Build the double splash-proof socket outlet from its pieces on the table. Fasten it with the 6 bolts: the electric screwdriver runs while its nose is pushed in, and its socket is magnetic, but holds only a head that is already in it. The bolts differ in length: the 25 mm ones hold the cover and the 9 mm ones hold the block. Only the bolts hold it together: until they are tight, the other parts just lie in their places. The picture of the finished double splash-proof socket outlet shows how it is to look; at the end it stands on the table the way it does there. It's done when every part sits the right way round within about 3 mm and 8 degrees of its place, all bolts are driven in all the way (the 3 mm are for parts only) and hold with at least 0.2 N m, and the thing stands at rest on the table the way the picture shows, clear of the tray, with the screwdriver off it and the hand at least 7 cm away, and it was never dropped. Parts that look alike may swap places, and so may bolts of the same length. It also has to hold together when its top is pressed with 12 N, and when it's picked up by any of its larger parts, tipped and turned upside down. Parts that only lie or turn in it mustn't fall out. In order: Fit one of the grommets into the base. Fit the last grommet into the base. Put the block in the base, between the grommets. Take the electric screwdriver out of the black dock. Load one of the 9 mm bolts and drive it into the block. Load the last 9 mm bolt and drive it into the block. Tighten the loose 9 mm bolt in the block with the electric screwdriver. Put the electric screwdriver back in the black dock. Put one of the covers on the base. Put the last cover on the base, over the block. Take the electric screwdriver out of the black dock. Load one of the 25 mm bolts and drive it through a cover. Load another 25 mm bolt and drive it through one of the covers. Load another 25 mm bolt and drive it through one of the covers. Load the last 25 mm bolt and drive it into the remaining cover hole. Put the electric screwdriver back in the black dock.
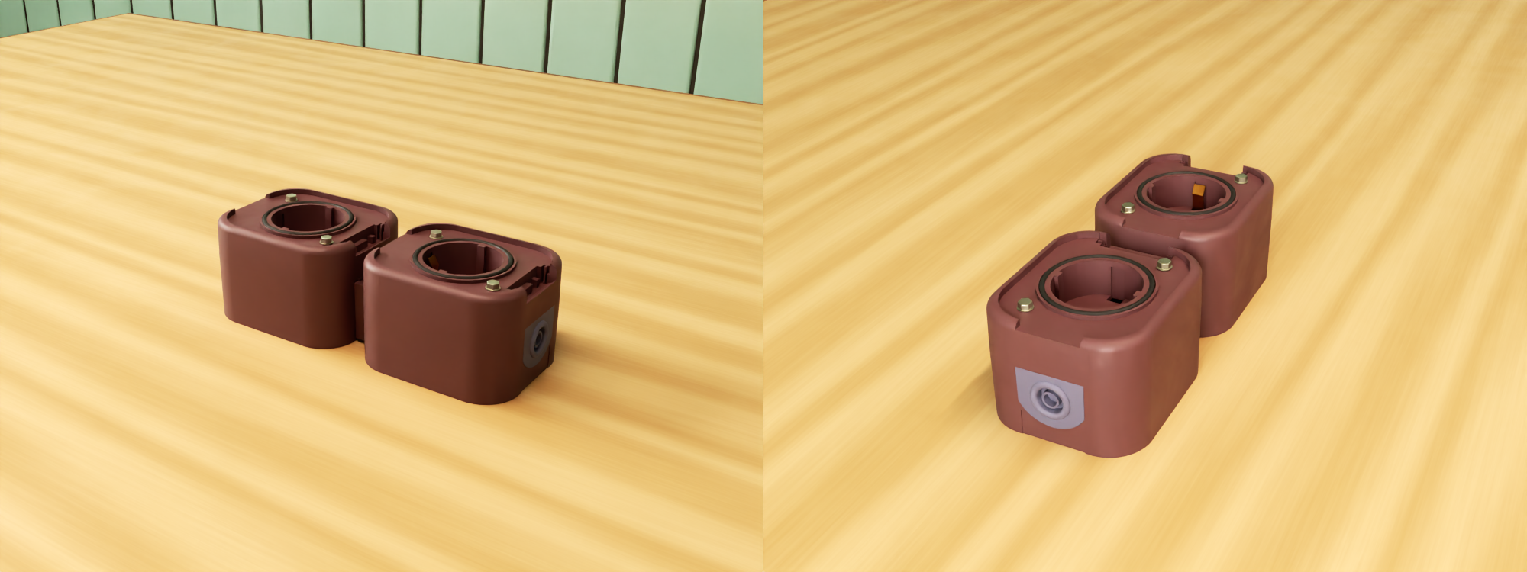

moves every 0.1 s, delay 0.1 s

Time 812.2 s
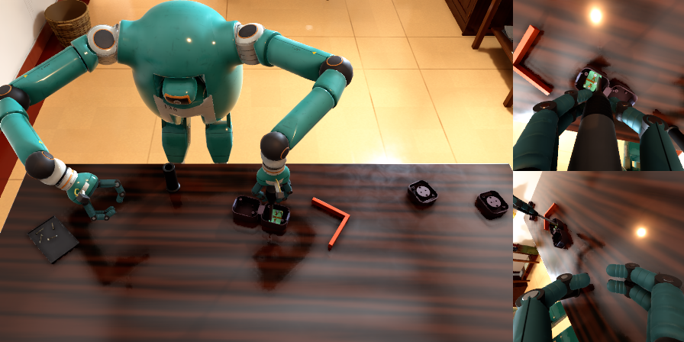C550 R401754432569572495440553440020t500481629i512518631m488518631e319712497 L511753441500600507402502482024t500522645i512483645m488479646e554685497

hold
hold
hold
hold
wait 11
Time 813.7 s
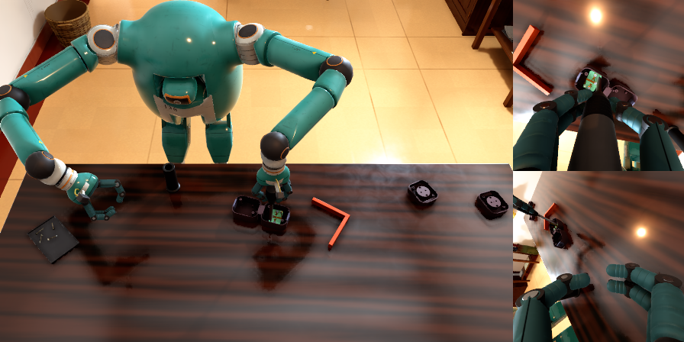C550 R401754432569572495440553440020t500481629i512518631m488518631e319712497 L511753441500600507402502482024t500522645i512483645m488479646e554685497

hold
hold
hold
hold
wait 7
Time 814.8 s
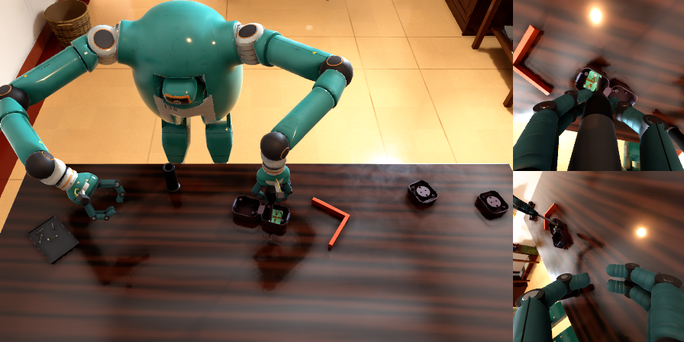C550 R401754432569572495440553440020t500481629i512518631m488518631e319712497 L511753441500600507402502482024t500522645i512483645m488479646e554685497

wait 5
Li500512496
hold
hold
hold
